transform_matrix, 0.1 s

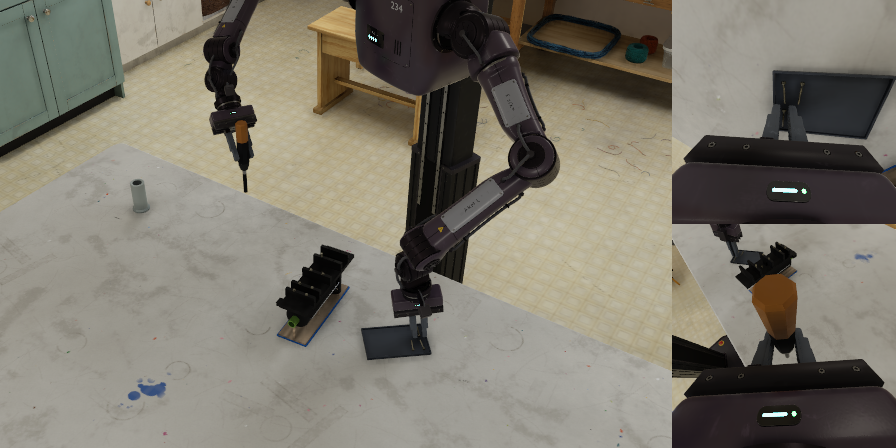R 407 -220 239, 20 74 -65, 97 -26 0, 28. L 327 371 24, -10 8 -99, 81 -57 -13, 11. Base. Camera 1302 1258 1332, -50 -62 -61, -78 62 1
right matrix: 0.166 0.966 0.197 0.407 0.625 -0.258 0.737 -0.220 0.763 0.001 -0.647 0.239; gripper: 0.028
left matrix: 0.576 0.811 -0.103 0.327 0.817 -0.571 0.076 0.371 0.003 -0.129 -0.992 0.024; gripper: 0.011
base: 0.000 0.000 0.000

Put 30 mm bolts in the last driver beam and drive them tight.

right matrix: 0.167 0.966 0.197 0.406 0.624 -0.259 0.738 -0.220 0.763 0.000 -0.646 0.239; gripper: 0.000
left matrix: 0.574 0.812 -0.106 0.326 0.819 -0.569 0.077 0.372 0.002 -0.131 -0.991 0.018
